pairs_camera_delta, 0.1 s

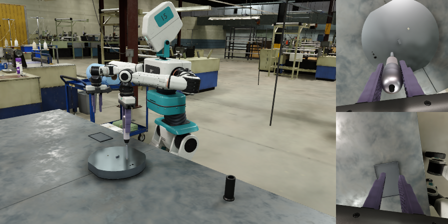R -467 -12 1795, -3 96 27, 89 -10 45, 30. L -203 81 1325, -4 97 25, -42 -25 88, 36. Base. Camera 1409, 3 -96 -27

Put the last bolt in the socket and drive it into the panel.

R: position x=+0 y=+0 z=+0 | L: position x=+1 y=+1 z=+1 rotation rx=+0.4 ry=+0.0 rz=+0.2 grip=-35 | base forward=+0 left=+0 turn_left=+0.0
